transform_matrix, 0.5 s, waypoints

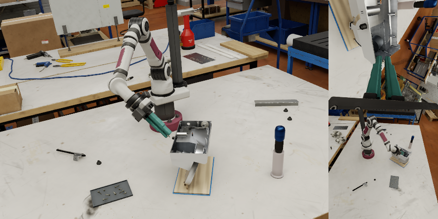R 439 -151 226, 55 49 -68, 50 45 74, 6. Camera 1382 -471 818, -85 29 -45, 37 92 -10
matrix: -0.665 0.503 0.552 0.439 0.747 0.451 0.489 -0.151 -0.003 0.737 -0.676 0.226; gripper: 0.006

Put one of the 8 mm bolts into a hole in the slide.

matrix: -0.910 0.151 0.387 0.432 0.327 0.834 0.444 -0.108 -0.256 0.530 -0.808 0.237; gripper: 0.000
